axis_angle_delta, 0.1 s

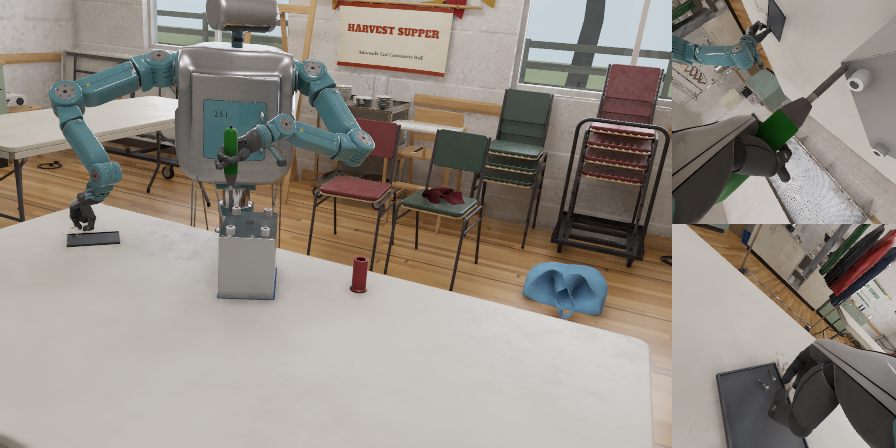R 311 -434 784, 0 1 -100, -63 -78 0, 3, tips 18 34 107, 18 60 108, 7 44 74. L 557 15 1075, 97 -15 -18, 18 97 16, 0, tips 18 -63 117, 22 -68 124, 5 -38 120. Base. Camera 2086 132 1459, -94 10 -33, 9 99 7

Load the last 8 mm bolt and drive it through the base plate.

right position: 0.0 0.0 0.0; gripper: 0.3; thumb: 0.0 0.0 0.0; index: 0.0 0.0 0.0; middle: 0.0 0.0 0.0
left position: -0.1 0.1 0.1; rotation: -0.29 0.92 -0.25 0.2; thumb: 0.4 -1.6 -1.0; index: -0.2 1.6 -0.6; middle: 0.0 0.4 -0.2
